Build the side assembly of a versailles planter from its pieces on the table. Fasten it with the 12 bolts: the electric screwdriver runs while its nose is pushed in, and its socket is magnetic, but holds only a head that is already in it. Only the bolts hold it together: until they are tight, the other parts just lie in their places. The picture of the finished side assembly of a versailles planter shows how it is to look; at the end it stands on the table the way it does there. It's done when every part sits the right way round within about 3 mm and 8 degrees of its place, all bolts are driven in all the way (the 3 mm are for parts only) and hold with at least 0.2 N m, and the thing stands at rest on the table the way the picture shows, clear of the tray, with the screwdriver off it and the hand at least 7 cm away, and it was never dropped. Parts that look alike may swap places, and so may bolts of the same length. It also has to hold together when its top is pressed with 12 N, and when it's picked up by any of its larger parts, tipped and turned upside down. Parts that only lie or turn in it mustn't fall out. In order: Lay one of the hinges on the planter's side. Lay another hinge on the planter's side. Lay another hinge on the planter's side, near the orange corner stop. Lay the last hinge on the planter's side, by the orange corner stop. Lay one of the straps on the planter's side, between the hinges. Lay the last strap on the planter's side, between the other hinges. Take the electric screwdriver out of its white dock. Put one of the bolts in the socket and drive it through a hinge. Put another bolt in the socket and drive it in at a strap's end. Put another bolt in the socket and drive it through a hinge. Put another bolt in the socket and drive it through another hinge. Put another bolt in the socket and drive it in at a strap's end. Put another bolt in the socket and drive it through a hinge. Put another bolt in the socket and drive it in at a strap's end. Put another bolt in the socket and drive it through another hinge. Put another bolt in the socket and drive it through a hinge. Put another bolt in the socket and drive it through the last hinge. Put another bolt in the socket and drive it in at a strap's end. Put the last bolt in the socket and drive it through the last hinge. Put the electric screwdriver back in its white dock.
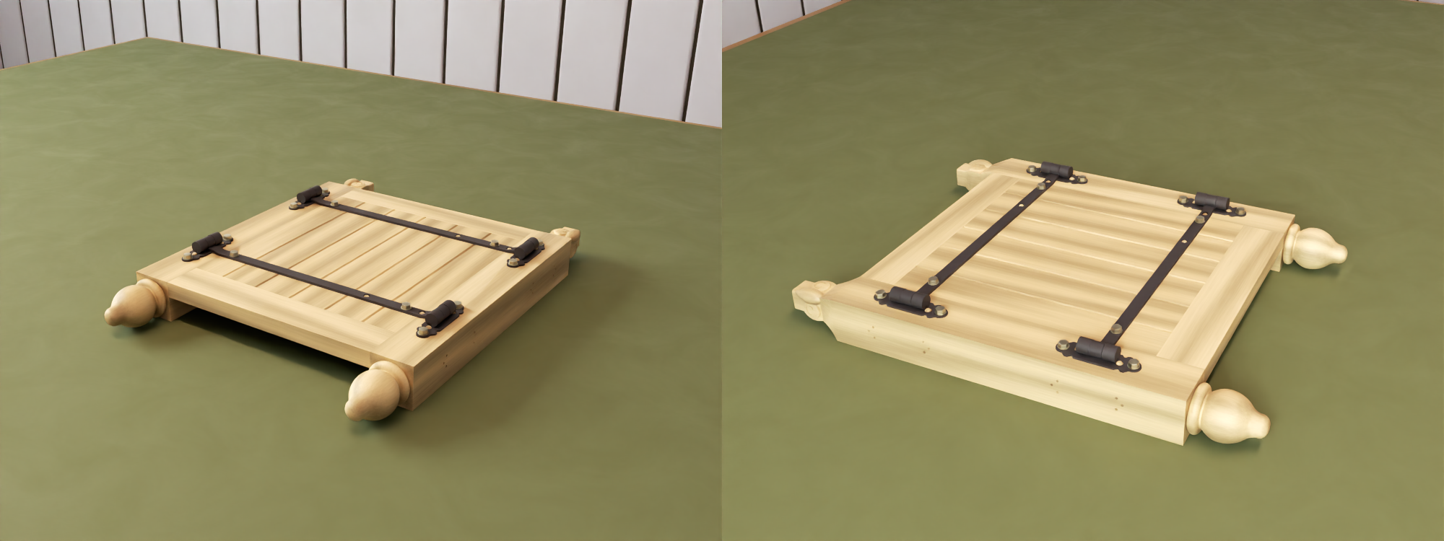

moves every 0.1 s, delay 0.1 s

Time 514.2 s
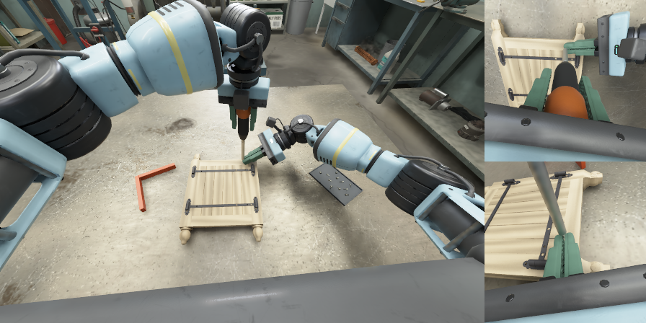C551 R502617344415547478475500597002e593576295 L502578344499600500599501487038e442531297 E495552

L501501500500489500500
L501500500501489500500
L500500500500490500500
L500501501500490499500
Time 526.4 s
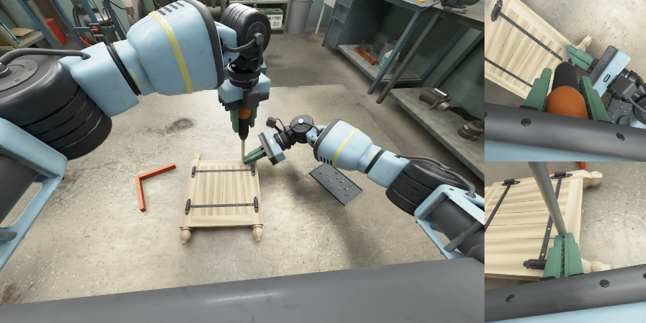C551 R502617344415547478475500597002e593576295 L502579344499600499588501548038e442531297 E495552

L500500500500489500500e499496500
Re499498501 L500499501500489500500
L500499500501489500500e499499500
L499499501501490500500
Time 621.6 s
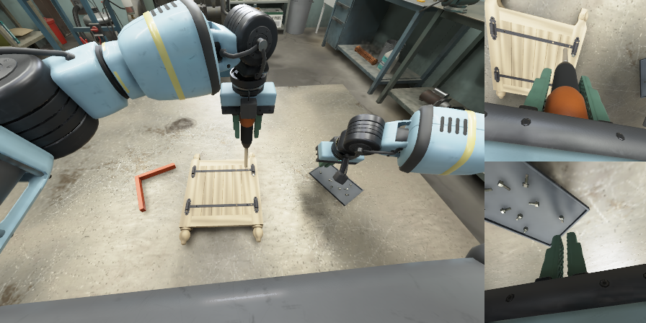C551 R571617342503594534400500510007e628542280 L504577335500600500600500503038e437530297 E495552

R501509500500502500500 L499505502
R501514500500503500500 L499507503
R500516500500504500500e495503505 L500507502
R499513500 L501505501
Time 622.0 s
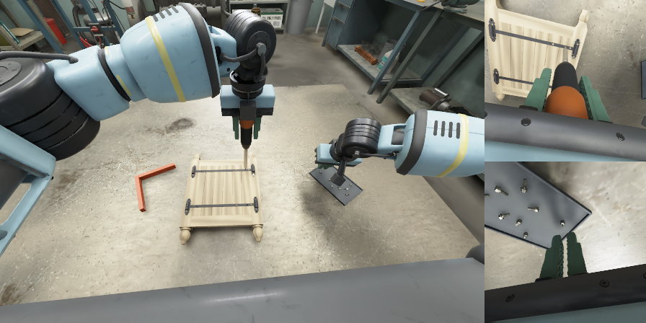C551 R571621342504594534401500513007e627544281 L503579336499600500600501503038e437532297 E495552

R499507501500501500500 L500503500
R500504499 L500502500
R500503499
L500500501
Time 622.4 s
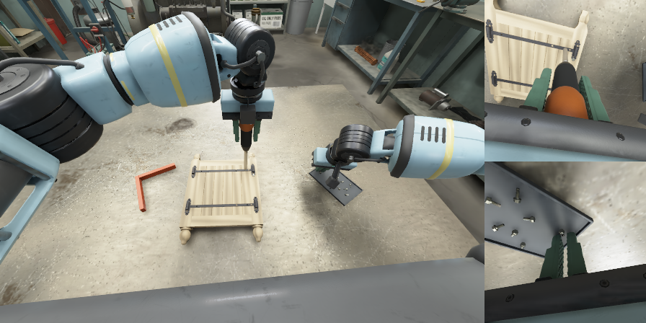C551 R571624343505594534401500515007e626545282 L503582337500600500600500503038e438533297 E495552

R501503499 L500500501
hold
hold
hold
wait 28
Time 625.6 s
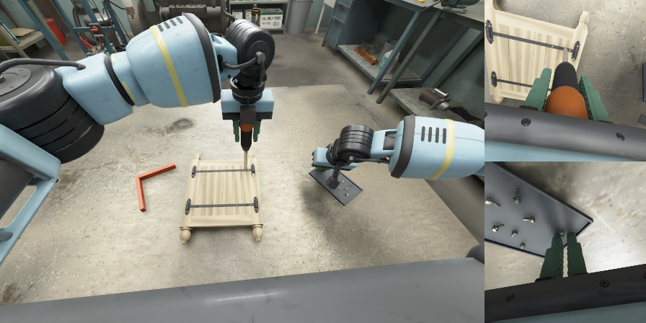C551 R571625343505594534401499515007e626545282 L503582337500600500600500503038e438533297 E495552

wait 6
R501503499500500499503
R501503499500500499503
R500503499499500500503
R499503499499500500490
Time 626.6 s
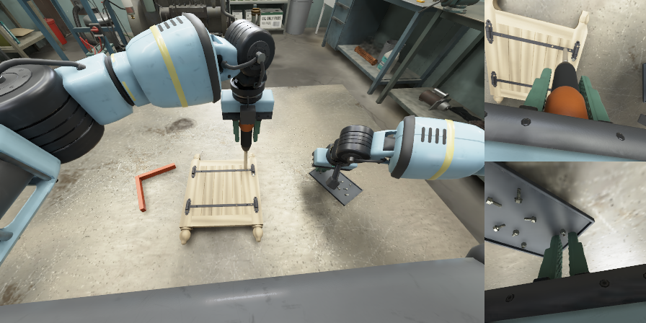C551 R571625343505594535401500515011e626545282 L503582337499600500600501503038e438533297 E495552

hold
hold
hold
hold
hold
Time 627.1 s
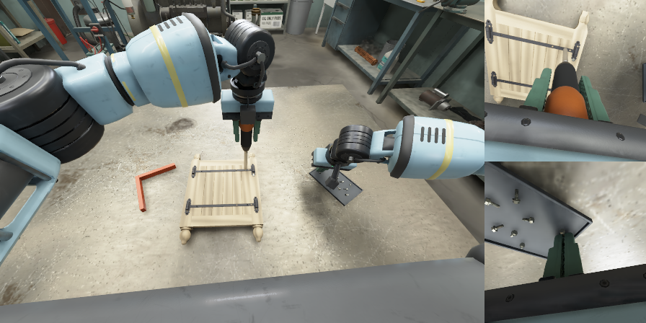C551 R570624343505594534401500515002e626545282 L504582337500600500600500503038e438533297 E495552

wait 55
R502501499 L500500500
R501496498 L500501500
R499490498499501501500 L500502500
R494483498499504505500 L500503500
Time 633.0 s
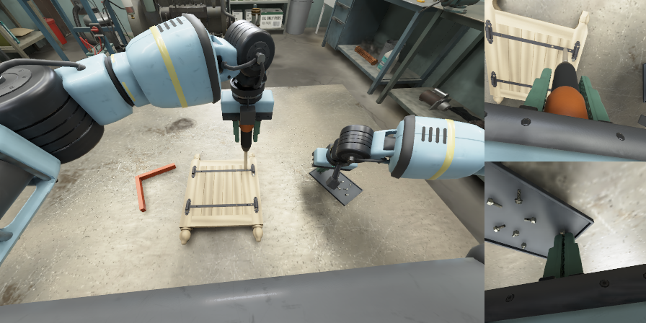C551 R571624342505594534401500515002e626545282 L503583337500600500600500503038e438533297 E495552

R489482496498508510500 L499505500
R482487493497512516500 L499507500
R476492492495516521500 L499509500
R473494492493518523500 L500510500
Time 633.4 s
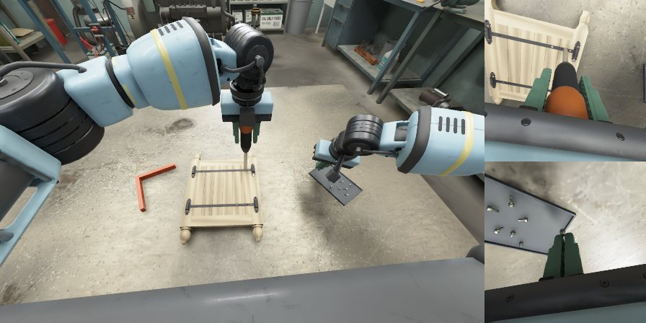C551 R566617340495595531405486527002e628544280 L503584337500600500600500503038e437534297 E495552

R472494493492518523500 L500510500
R472495493490518523500 L500511500
R474495492489518523500e503504496
R474496491487518522500
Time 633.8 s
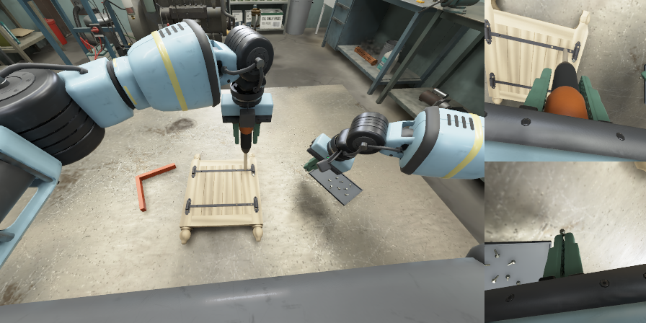C551 R554615337470592524426461555002e630546278 L503584337500600501600500503038e437534297 E495552

R474495491485517521500
R473495491484516521500
R473494491483515521500
R473493491481515520500
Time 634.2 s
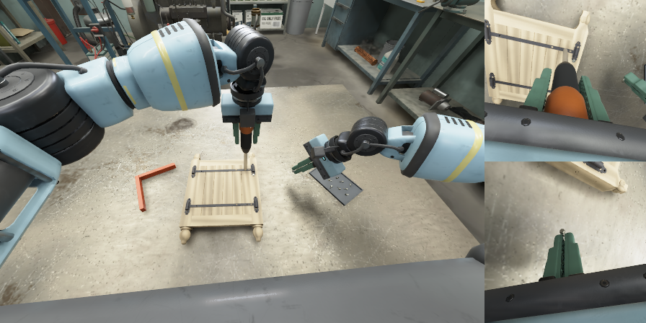C551 R542612332447583516458457580002e630549277 L503584337500600501600500503038e437534297 E495552

R473493492480514519500
R473493493479513519500
R474494493478511518500
R474496494480509515500e492511506
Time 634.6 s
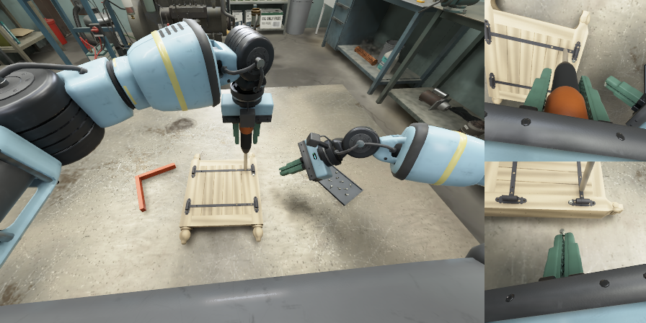C551 R530609328427568507488477596002e629554278 L503584337500600501600500503038e437534297 E495552

R473500496485507511500
R472506497491504507500
R472510499495501503500
R472512501498500501500
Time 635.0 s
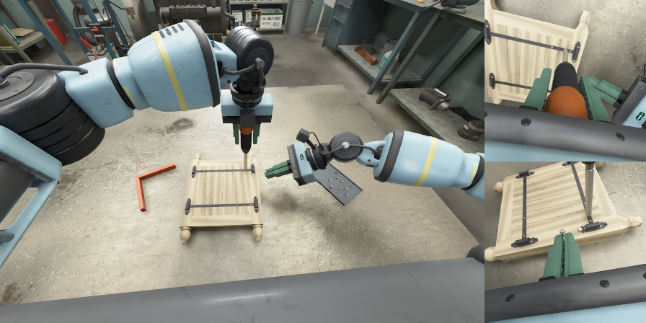C551 R518610325416555501500499600002e624559281 L503584337500600501600500503038e437534297 E495552

R475513501
R482513500
R489511500
R495509500
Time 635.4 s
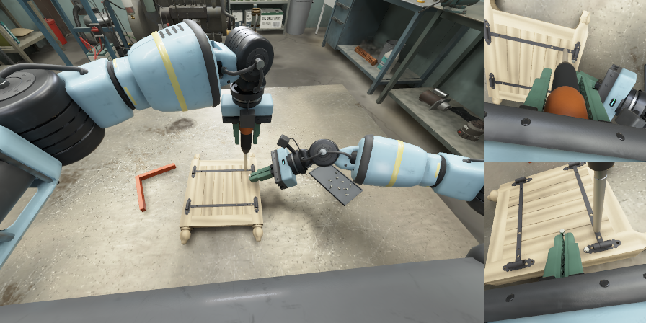C551 R507615325416554500500501600002e616563287 L503584337500600501600500503038e437534297 E495552

R499506500
R500504500
hold
hold
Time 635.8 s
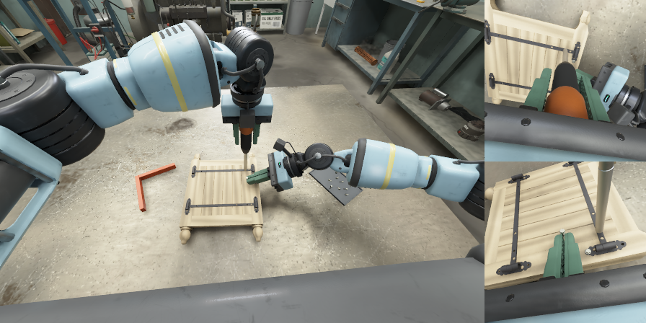C551 R506617325416554500500500600002e615565287 L503585337500600501600500503038e437535297 E495552

hold
hold
hold
hold
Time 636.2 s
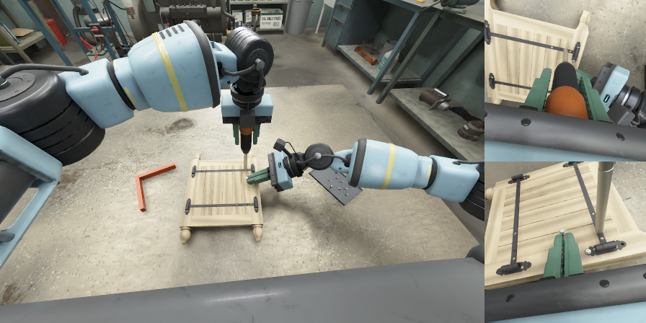C551 R506617325416554500500500600002e615565287 L503585337500600501600500503038e437535297 E495552

hold
hold
hold
hold
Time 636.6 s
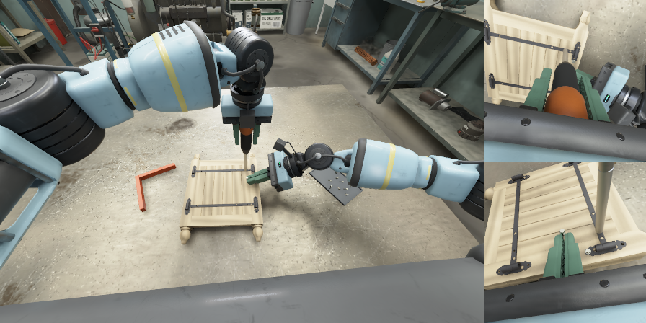C551 R506617325416554500500500600002e615565287 L503585337500600501600500503038e437535297 E495552

hold
hold
hold
hold
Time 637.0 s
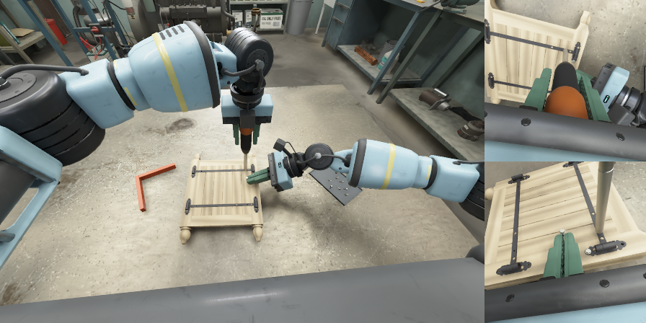C551 R506617325416553500500500600002e615565287 L503585337500600501600500504038e437535297 E495552

hold
hold
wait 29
L500506500
L500503500
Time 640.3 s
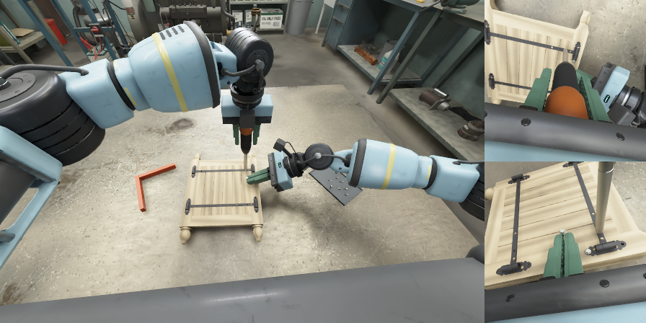C551 R506617325416554500500500600002e615565287 L503585337500600501600500503038e437535297 E495552

L500497500
L500491500
L500486498
L501481495
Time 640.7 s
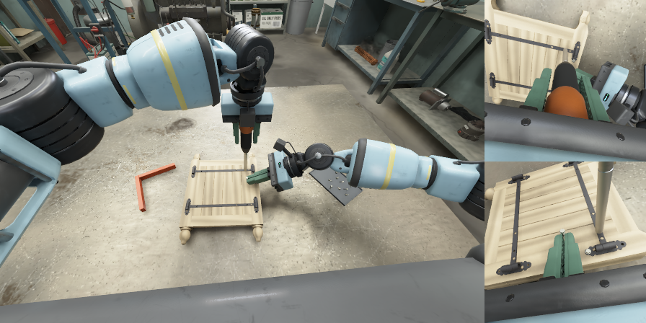C551 R506617325415553500500501600002e615565287 L503583337500600500600500503038e437534297 E495552

L501484490
L501489484
L501492480
L501493480
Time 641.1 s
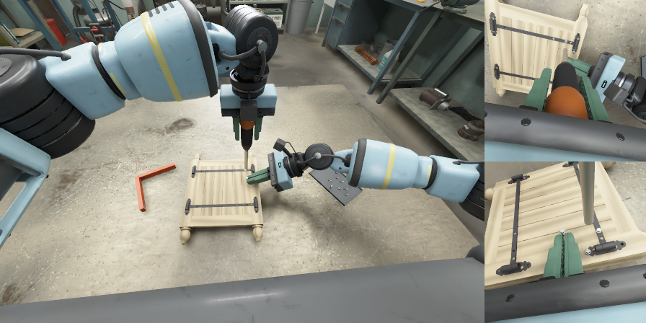C551 R506617325415553500500501600002e615565287 L504577332500600500600500503038e436530297 E495552

L501494483
L501496488
L500497493
hold
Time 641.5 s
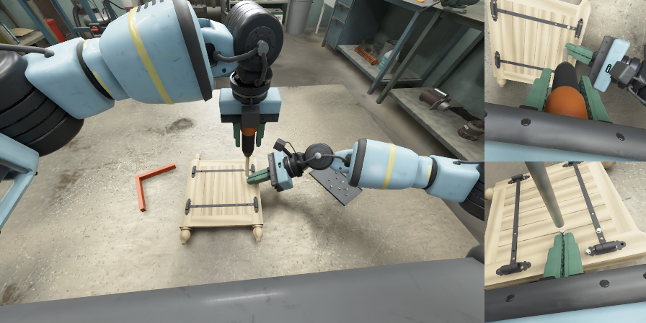C551 R506617325416553500500500600002e615565287 L504575325500600501600500503038e433529296 E495552

hold
hold
hold
hold
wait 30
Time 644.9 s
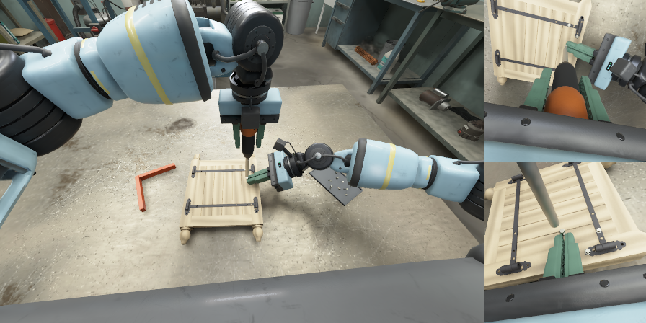C551 R506617325415553500500501600002e615565287 L504574324500600500600500503038e433529296 E495552

hold
hold
hold
hold
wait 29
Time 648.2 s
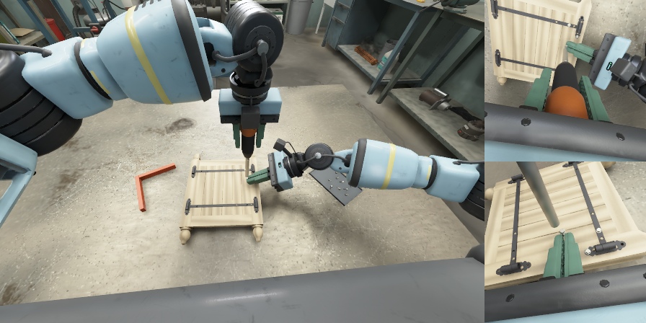C551 R506617325415553500500501600002e615565287 L504574324500600500600500503038e433529296 E495552

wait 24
L500500500500499500500
L500501501500495500500
L500503502500489500500
L500504502500482500500
L501506501500480500500e501498500
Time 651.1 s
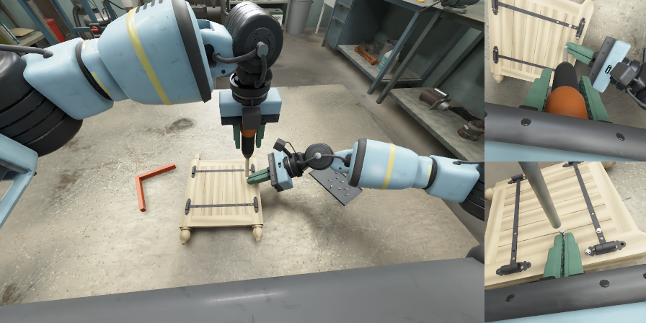C551 R506617325415553500500501600002e615565287 L504575324500600500599500512038e433529296 E495552

L500505501500484500500
L499504501500490500500
L500503501
L500502500499501500500
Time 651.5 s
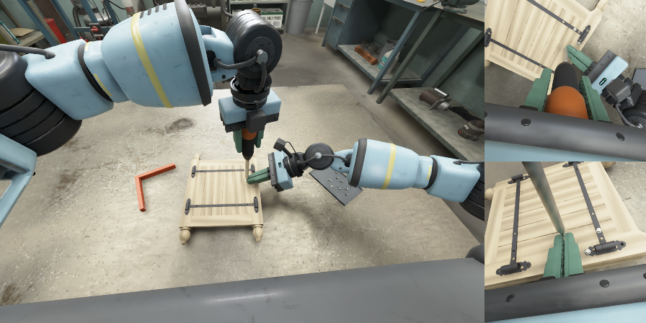C551 R506617325415553500500501600002e615565287 L504577325500600500594500535038e433529296 E495552

L500501500500504500500
L500501501500505500500
L500501501500506500500
L500501501500506500500
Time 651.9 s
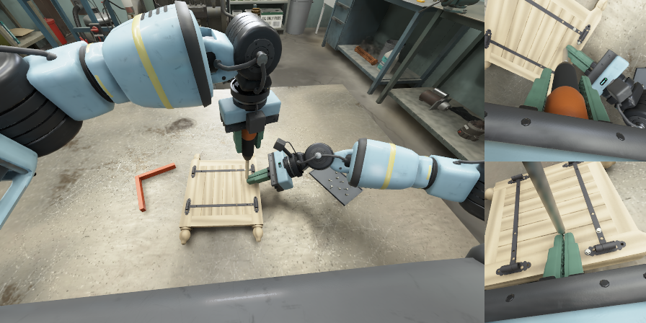C551 R506617325416553500500500600002e615565287 L504578325499600500595500531038e433529296 E495552

L501501500500506500500
L501501500500506500500
L501501500500507500500
L500500500499506500500
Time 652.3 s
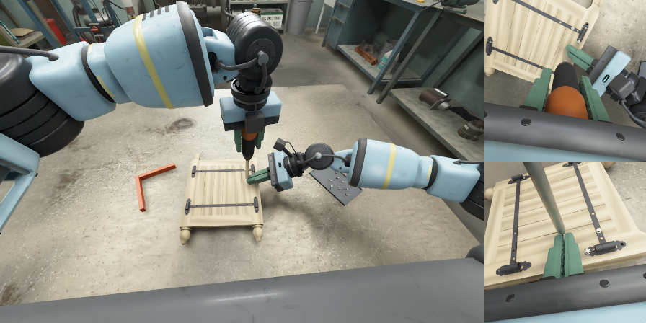C551 R506617325415553500500500600002e615565287 L504578325499600501598501522038e433530296 E495552

L500500501499505500500
hold
L500500500500499500500
L499500500500496500500
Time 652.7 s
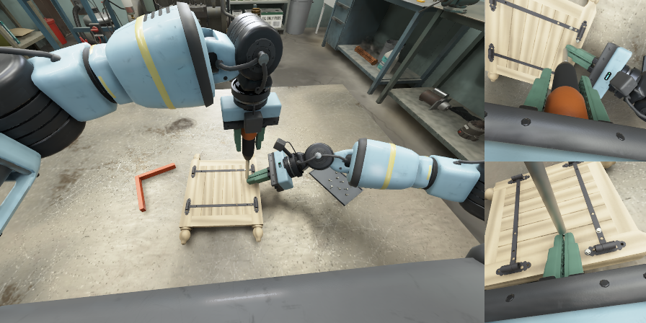C551 R506617325415553500500500600002e615565287 L504578325499600500599501515038e434530296 E495552

L499500500500494500500
L499499500500494500500
L500499500500496500500
hold
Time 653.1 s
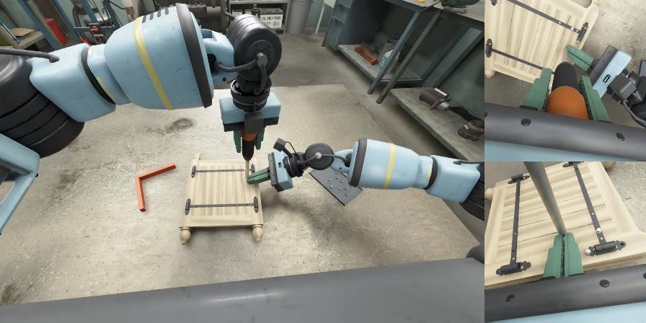C551 R506617325415553500500500600002e615565287 L504578325500600500597500522038e433530296 E495552

L500499500499499501500
hold
hold
L500498499500500500500
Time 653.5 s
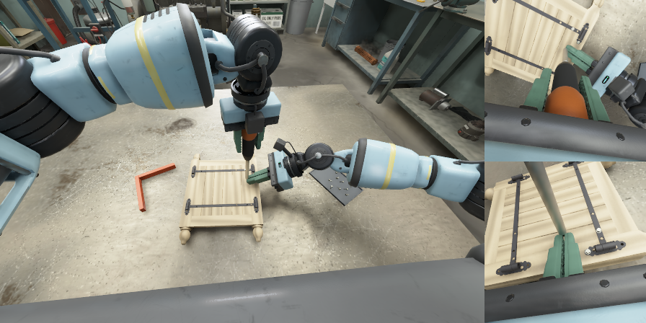C551 R506617325415553500500500600002e615565287 L504578325499600500597501524038e433530296 E495552

hold
hold
hold
hold
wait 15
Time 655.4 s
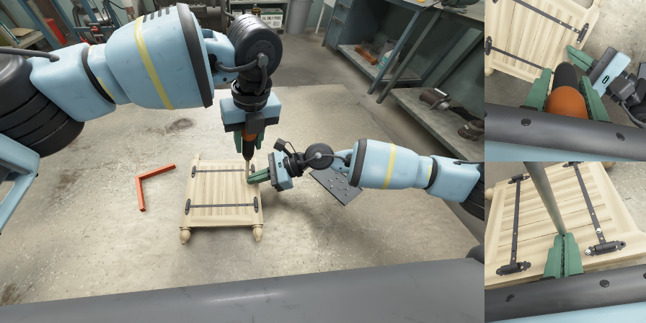C551 R506617325415553500500501600002e615565287 L504578325499600500597501524038e433530296 E495552

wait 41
R500503500500500499515
R500503500500500499507
hold
L499500501
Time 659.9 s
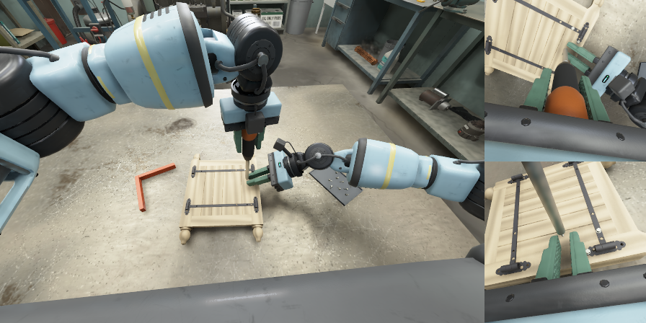C551 R506617325416554500500500600010e615565287 L504578325499600500597501524038e433530296 E495552

hold
hold
L500499500
L500497500
R502502499 L501495501
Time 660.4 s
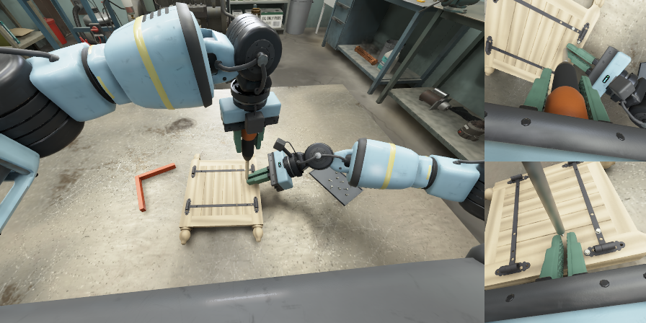C551 R506617325416554500500500600007e615565287 L504578325499600500597501524038e433530296 E495552

R507500500 L502492505
R514495501 L504492510
R523486500 L508495518
R530480499500500499500 L511499525
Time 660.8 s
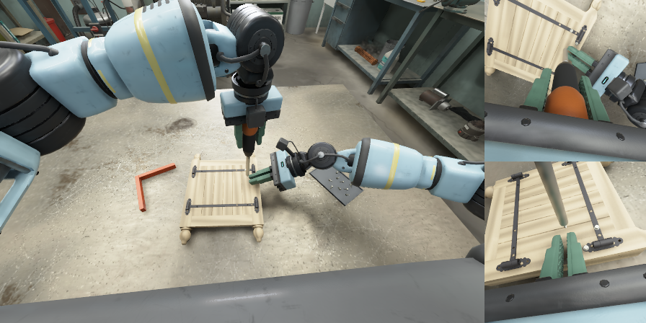C551 R509616325416554500500501600007e617564286 L505575327499600500597501524038e435528296 E495552

R536482501499501495500e521478486 L510502528
R539488502497501490500 L508504525
R541497502496501482500 L506505518
R544505503495502476500 L504505510
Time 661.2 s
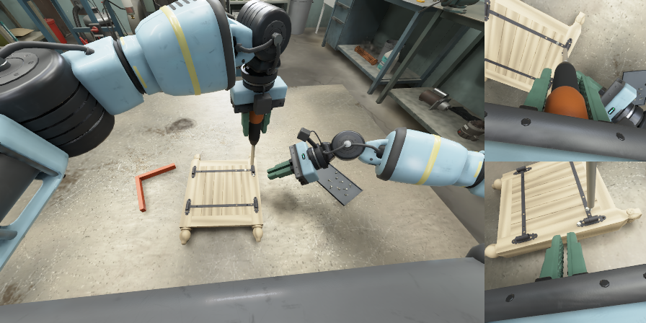C551 R524609325420560500502502600007e626556280 L509577338499600500597501524038e445529296 E495552

R545507505494503472500 L502501504
R547507505494504469500e497474507
R547506504495505468500
R548506503496505469500
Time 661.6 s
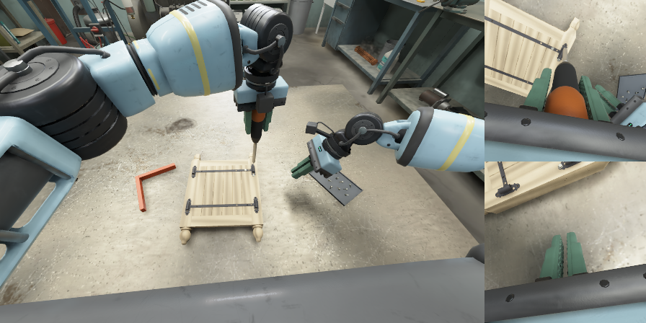C551 R544612327450587497508509599007e628545280 L510578341499600500597501524038e448530296 E495552

R549506502497505469500
R548505502498505469500
R546504502498505470500e489487511 L500499500
R541503502499505473500
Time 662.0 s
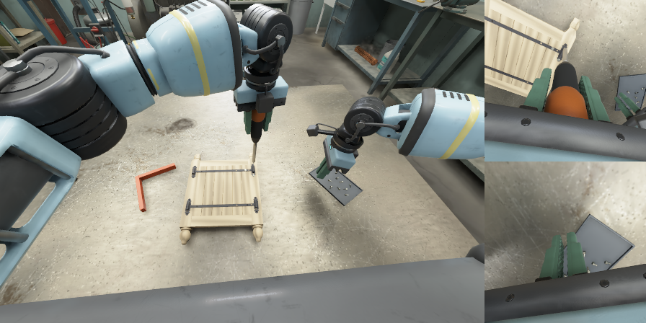C551 R565614328494600495520507598007e625539283 L510578341499600500597501524038e448530296 E495552

R530505503500503480500
R518508503500502487500
R508509501
R502506501
